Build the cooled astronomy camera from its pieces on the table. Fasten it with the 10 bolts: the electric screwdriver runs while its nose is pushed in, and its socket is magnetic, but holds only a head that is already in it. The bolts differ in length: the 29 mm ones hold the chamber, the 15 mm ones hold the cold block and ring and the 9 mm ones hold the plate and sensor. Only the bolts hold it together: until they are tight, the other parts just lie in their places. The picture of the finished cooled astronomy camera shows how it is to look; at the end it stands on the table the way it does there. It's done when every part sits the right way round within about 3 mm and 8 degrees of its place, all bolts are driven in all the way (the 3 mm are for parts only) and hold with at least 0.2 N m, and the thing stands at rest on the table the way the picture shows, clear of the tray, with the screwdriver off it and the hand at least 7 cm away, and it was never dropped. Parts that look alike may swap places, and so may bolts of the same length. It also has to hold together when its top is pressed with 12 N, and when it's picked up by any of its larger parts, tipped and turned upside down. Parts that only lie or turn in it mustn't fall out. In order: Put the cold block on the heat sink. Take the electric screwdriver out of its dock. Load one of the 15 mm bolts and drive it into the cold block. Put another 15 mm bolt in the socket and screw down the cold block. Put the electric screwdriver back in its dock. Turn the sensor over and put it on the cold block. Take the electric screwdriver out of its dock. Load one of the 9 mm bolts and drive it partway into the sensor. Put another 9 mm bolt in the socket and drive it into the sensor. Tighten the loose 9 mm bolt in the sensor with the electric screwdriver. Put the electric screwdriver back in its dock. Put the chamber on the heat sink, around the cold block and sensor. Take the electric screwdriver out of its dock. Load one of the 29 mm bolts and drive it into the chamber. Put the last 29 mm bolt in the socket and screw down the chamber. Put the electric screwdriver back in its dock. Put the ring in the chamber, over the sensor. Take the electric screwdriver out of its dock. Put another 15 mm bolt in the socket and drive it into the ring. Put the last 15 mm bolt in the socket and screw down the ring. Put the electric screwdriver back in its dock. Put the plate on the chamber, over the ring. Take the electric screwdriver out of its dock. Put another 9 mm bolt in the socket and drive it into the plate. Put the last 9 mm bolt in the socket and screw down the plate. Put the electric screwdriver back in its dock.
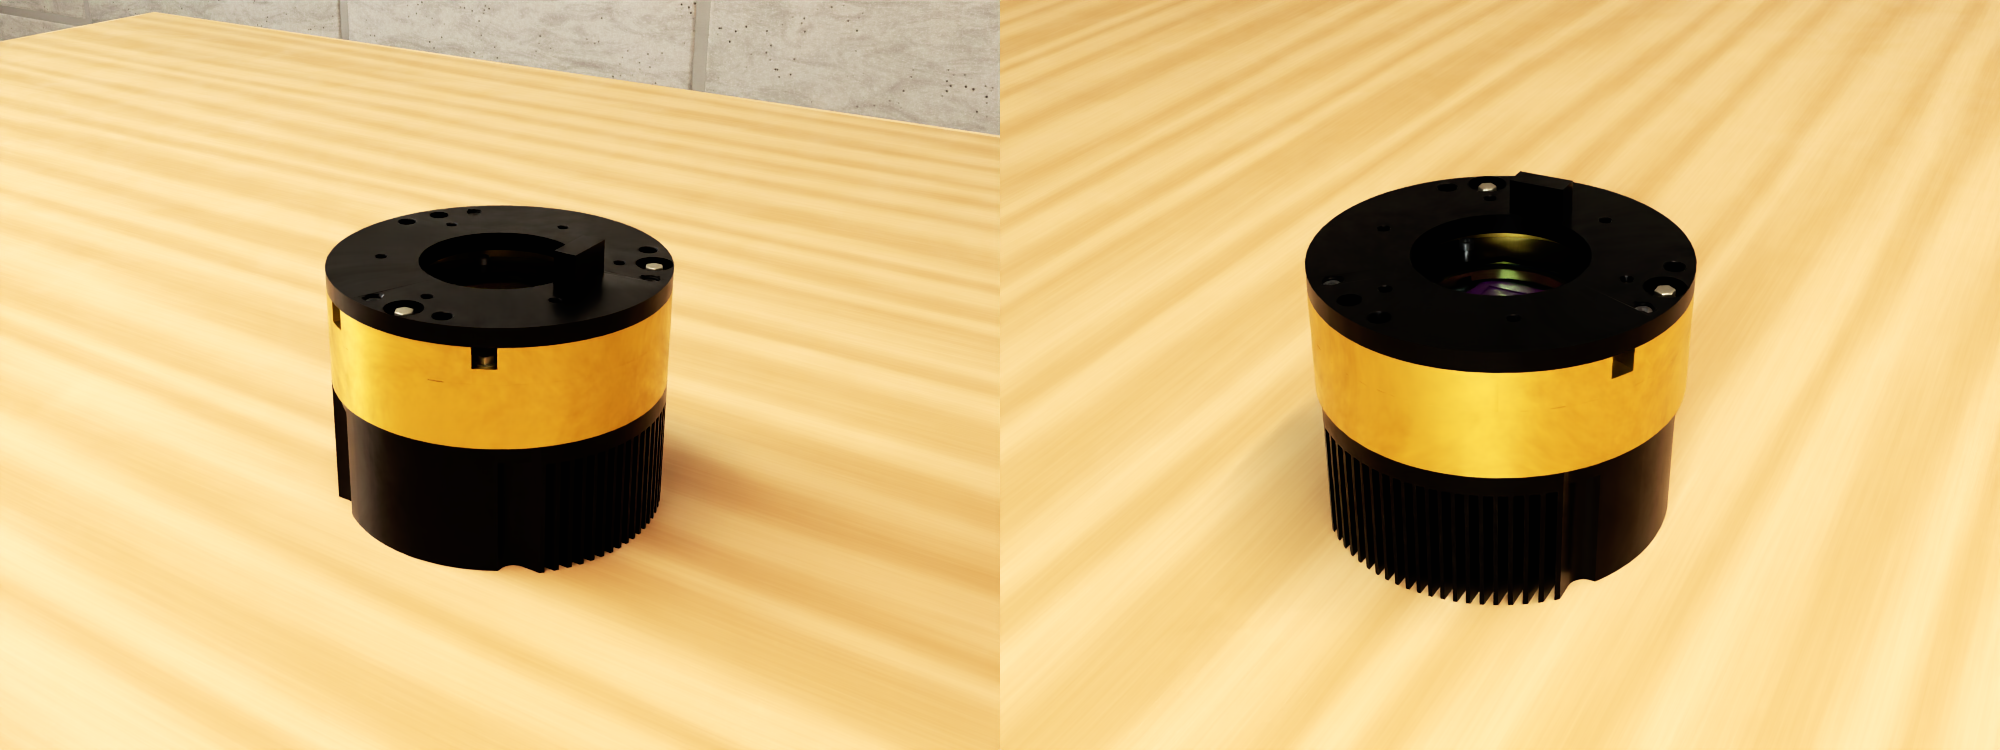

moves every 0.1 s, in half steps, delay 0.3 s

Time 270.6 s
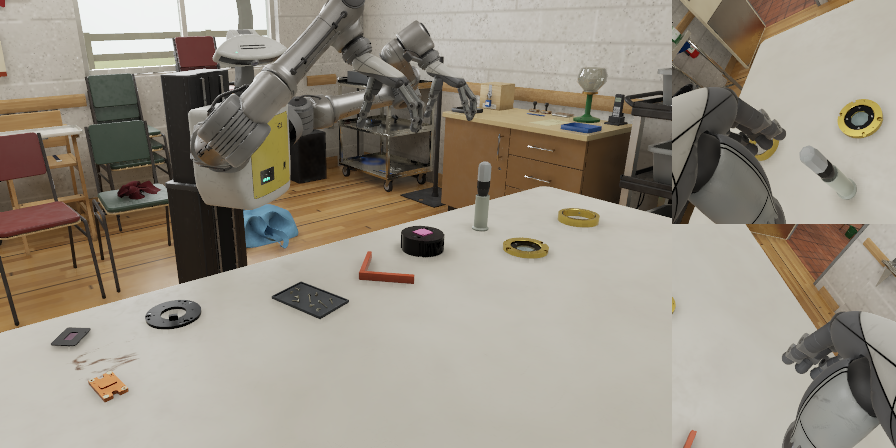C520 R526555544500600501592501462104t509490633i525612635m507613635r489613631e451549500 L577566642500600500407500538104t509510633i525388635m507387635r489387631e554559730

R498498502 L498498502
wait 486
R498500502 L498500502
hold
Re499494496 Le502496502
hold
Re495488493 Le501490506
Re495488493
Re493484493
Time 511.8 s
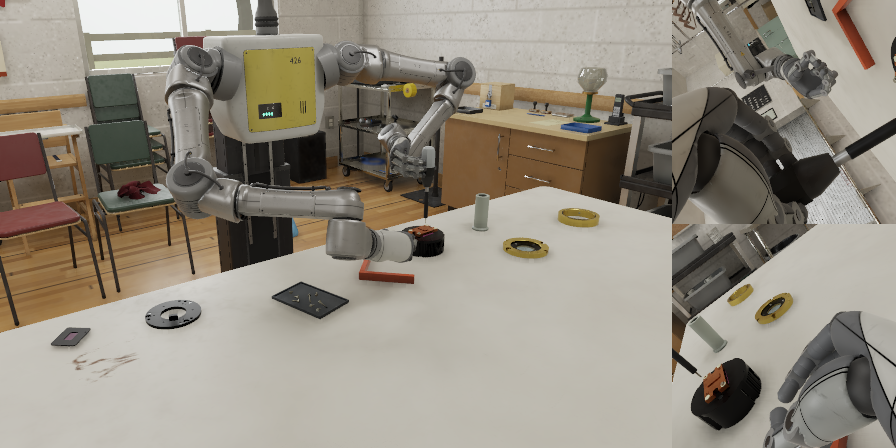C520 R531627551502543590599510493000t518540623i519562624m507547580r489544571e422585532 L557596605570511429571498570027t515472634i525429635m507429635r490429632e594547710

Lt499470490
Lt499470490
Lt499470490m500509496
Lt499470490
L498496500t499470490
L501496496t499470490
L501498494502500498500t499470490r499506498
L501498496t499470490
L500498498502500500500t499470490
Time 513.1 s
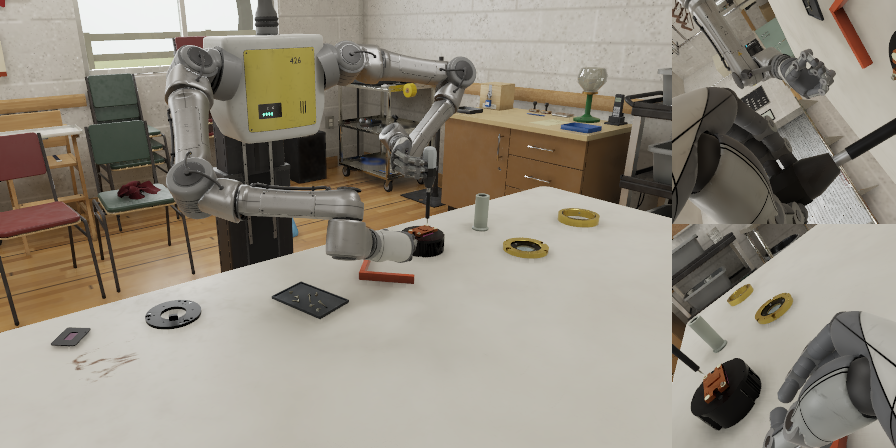C520 R531627551502543590599510493000t518540623i519562624m507547580r489544571e422585532 L558596604570512430571497570027t515473634i525429635m507429635r489430631e594546709

Lt499470490
Lt499470490
Lt499470490
Lt499470490
Lt499470490
Lt500470490m499509497
Lt500470490
Lt500470490
Lt500470490
Lt500470490
Lt500470490
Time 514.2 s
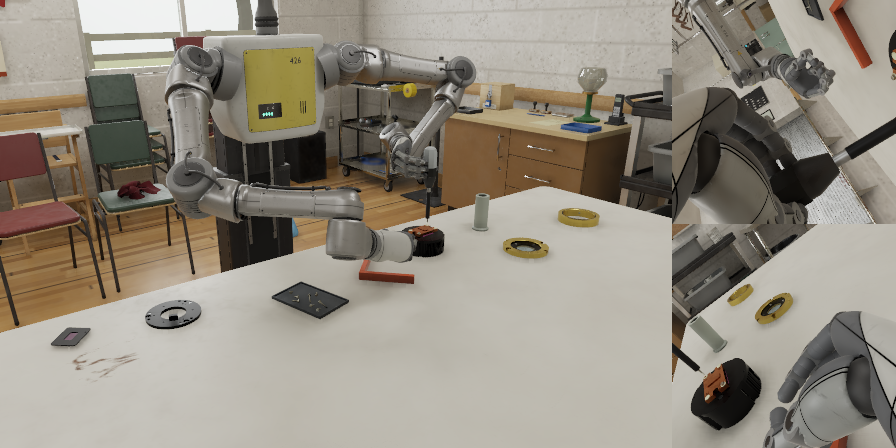C520 R531627551502543590599510493000t518540623i519562624m507547580r489544571e422585532 L558596604570512430571497570027t515473634i525429635m507429635r489430631e594546709

Lt500470490
Lt500470490
Lt500470490
Lt500470490
Lt500470490
Lt500470490
Lt500470490
Lt500470490
Lt500470490
Lt500470490
Lt500470490
Lt500470490
Lt500470490
Lt500470490
L496500501t500470490
L495500503t500470490
L495502503t500470490
L498502502t500470490
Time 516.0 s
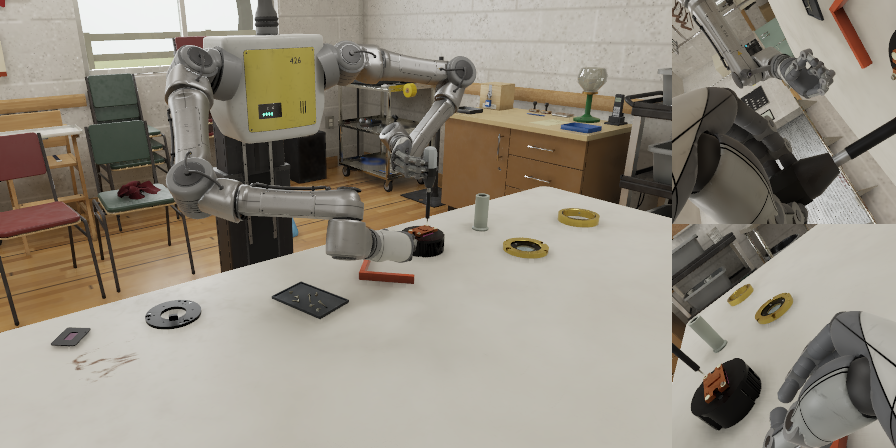C520 R531627551502543590599510493000t518540623i519562624m507547580r489544571e422585532 L558596604570512430571497570027t515473634i525429635m507429635r489430631e594546709

L498502502t500470490
Lt500470490
Lt500470490
Lt500470490
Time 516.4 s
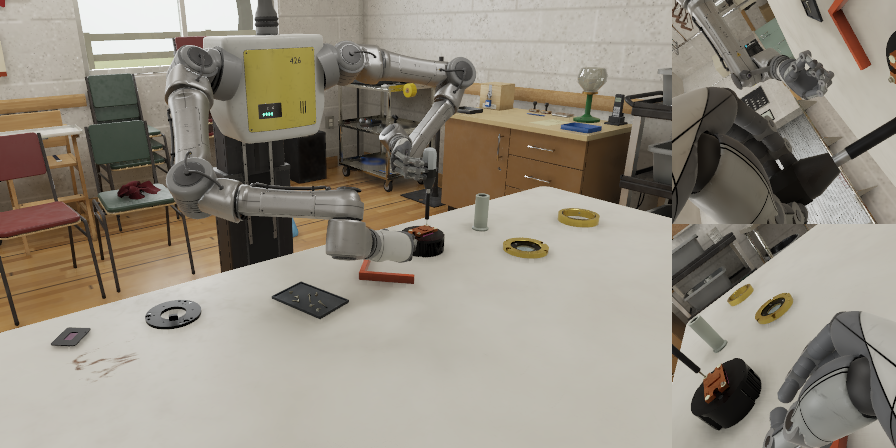C520 R531627551502543590599510493000t518540623i519562624m507547580r489544571e422585532 L558597604570512429571497570027t515473634i525429635m507429635r489430631e594547709

Lt500470490
Lt500470490
Lt499470490
Lt499470490
Lt499470490
Lt499470490
Lt499470490
Lt499470490
Lt499470490
Lt499470490r501505498
Lt499470490
Lt499470490
Lt499470490r500504499
Lt500470490
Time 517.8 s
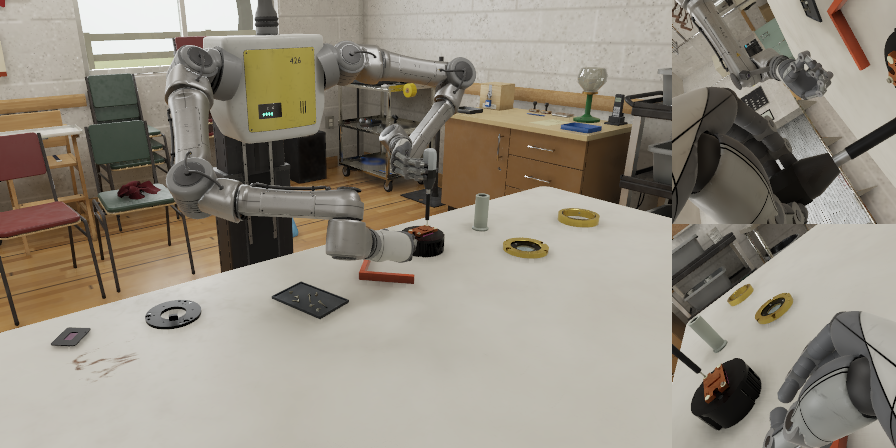C520 R531627551502543590599510493000t518540623i519562624m507547580r489544571e422585532 L558597604570512430571497570027t515473634i525429635m507429635r490430631e594547709

Lt500470490
Lt500470490r500505499
Lt500470490
Lt500470490
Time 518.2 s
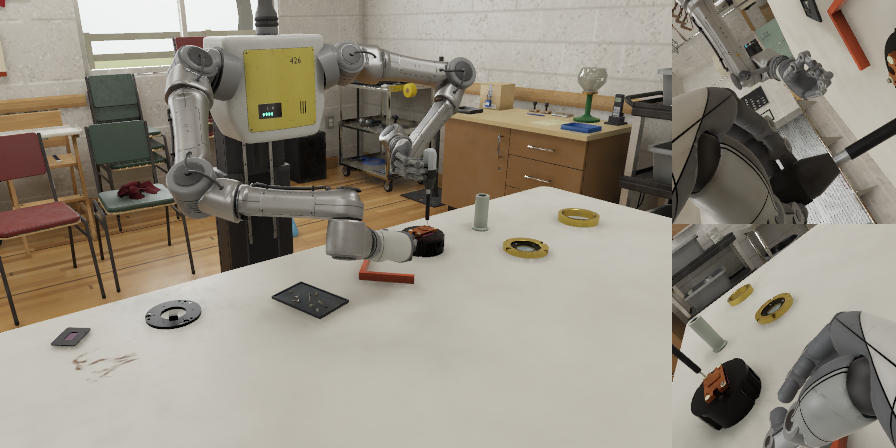C520 R531627551502543590599510493000t518540623i519562624m507547580r489544571e422585532 L558597604570512430571497570027t515473634i525429635m507429635r490429631e594547709

Lt500470490
Lt500470490
Lt500470490
Lt500470490
Lt500470490
Lt500470490
Lt500470490
L496500501t500470490
L496502501t500470490
L498502502t500470490
Lt500470490
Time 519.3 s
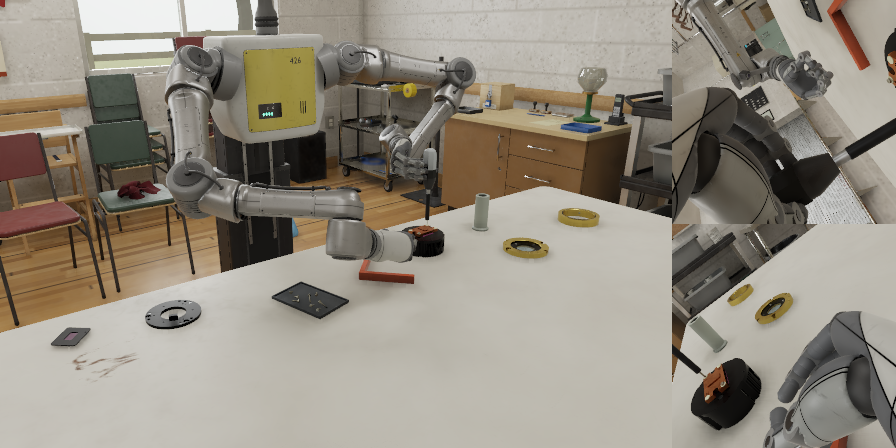C520 R531627551502543590599510493000t518540623i519562624m507547580r489544571e422585532 L558597604570512430571497570027t515473634i525429635m507429635r490429632e594547709

Lt500470490
Lt500470490
Lt500470490
Lt500470490
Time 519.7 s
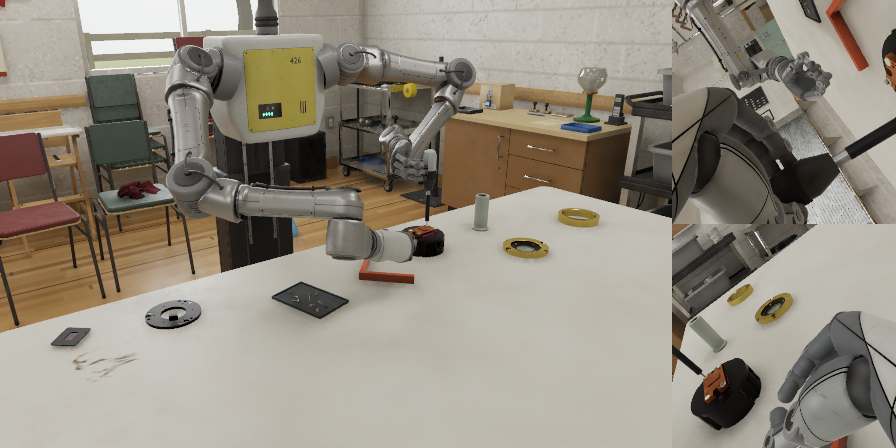C520 R531627551502543590599510493000t518540623i519562624m507547580r489544571e422585532 L558598604570512430571497570027t515473634i525429635m507429635r490430631e594547709

Lt500470490
Lt500470490
Lt500470490r500506498
Lt500470490
Lt500470490
Lt500470490r500505498
Lt500470490
Lt500470490
Lt500470490r500504499
Lt500470490
Lt500470490
Lt500470490
Lt500470490
Lt500470490
Lt500470490
Lt500470490
Lt500470490
Lt500470490
Lt500470490
Lt501470490
Lt501470490
Lt501470490
Lt501470490
Lt501470490
L498498500t501470490
L498502500t501470490
L498504500t501470490
L496506501t501470490
L496506501t501470490
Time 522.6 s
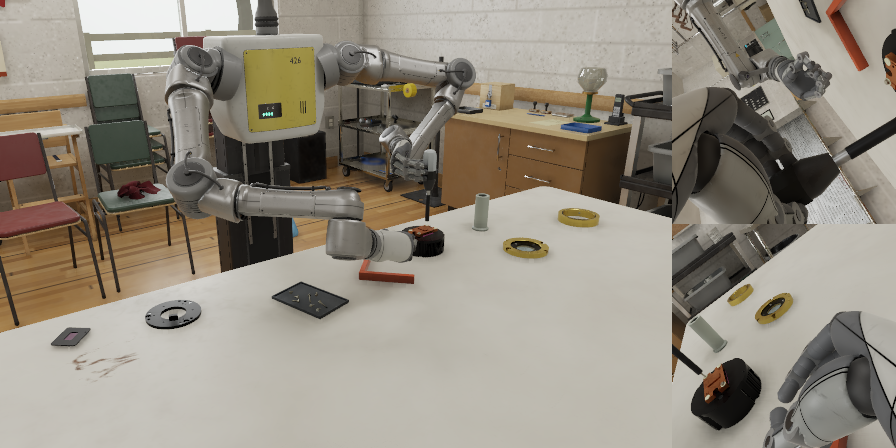C520 R531627551502543590599510493000t518540623i519562624m507547580r489544571e422585532 L558599604570512429571497570027t515473634i525429635m507429635r490429631e594548709

L498504502t501470490
L498504502t501470490
Lt501470490
Lt501470490
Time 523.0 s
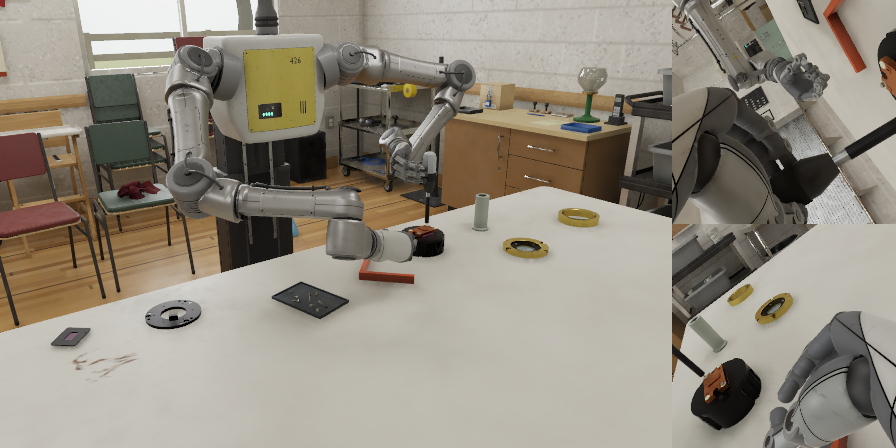C520 R531626551502543590599510493000t518540623i519562624m507547580r489544571e422585532 L558600604570512429571497570027t515473634i525429635m506429635r490429631e593549709

L498502502t501470490
Lt501470490
Lt501470490r499505499
Lt501470490
L498502500t501470490
Lt501470490
Lt501470490
Lt501470490
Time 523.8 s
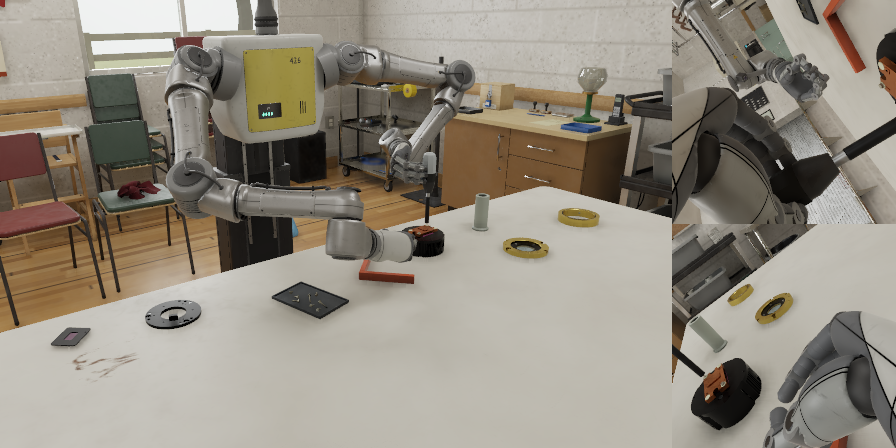C520 R531626551502543590599510493000t518540623i519562624m507547580r489544571e422585532 L558600604570511429571497570027t515473634i525429635m506429635r488430632e593549709

Lt501470490
L500502502t501470490
L500504502t501470490r501506498
Lt501470490
Lt501470490
Lt501470490r500505499
Lt501470490
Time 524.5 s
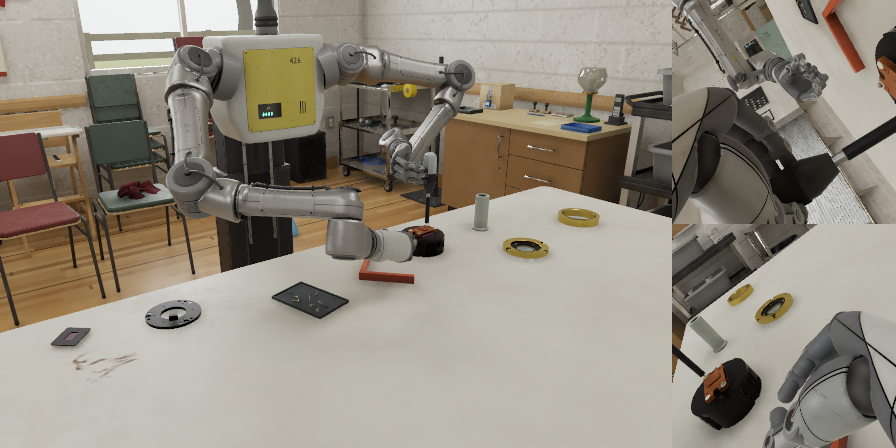C520 R531626551502543590599510493000t518540623i519562624m507547580r489544571e422585532 L558600604570511429571497570027t515473634i525429635m506429635r489430631e593549709

Lt501470490
L498504500t501470490
Lt501470490r500506498
Lt501470490
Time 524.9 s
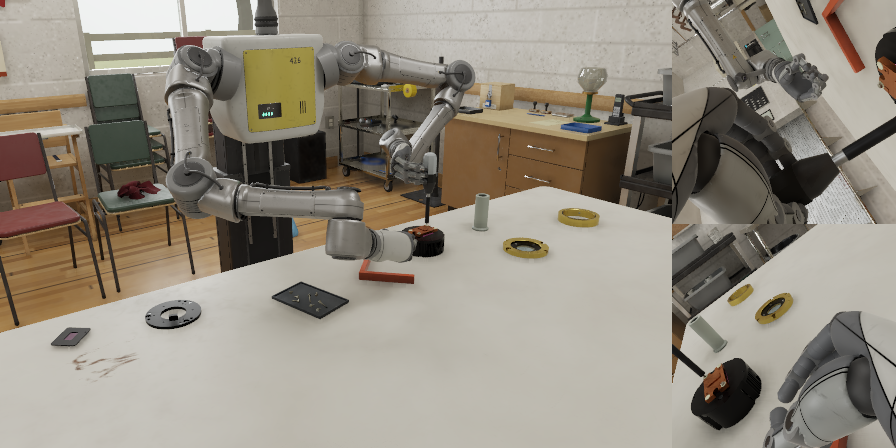C520 R531626551502543590599510493000t518540623i519562624m507547580r489544571e422585532 L558600604570511429571497570027t515473634i525429635m506429635r489430632e593549709

L498502502t501470490
Lt501470490
Lt501470490
L498504502t501470490
